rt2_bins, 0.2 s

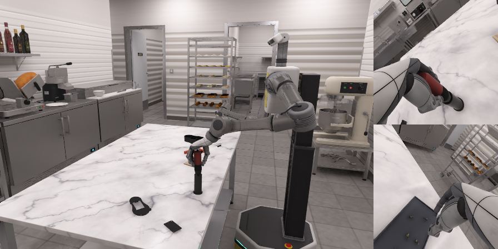R 527 -581 807, 0 0 -100, 51 -86 0, 3, tips 17 37 122, 19 65 124, 7 47 80, -11 44 72. L 427 579 922, 0 1 -100, -100 0 0, 29, tips 16 -32 133, 25 -77 135, 7 -78 135, -11 -72 131. Base. Camera 140 1751 1424, 28 -93 -24, -96 -29 0

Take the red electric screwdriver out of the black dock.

0 128 128 128 128 128 128 247 128 128 128 128 128 128 128 128 128 128 128 128 128 128 128 128 128 128 220 128 128 128 128 128 128 128 128 128 128 128 128 128 128 128
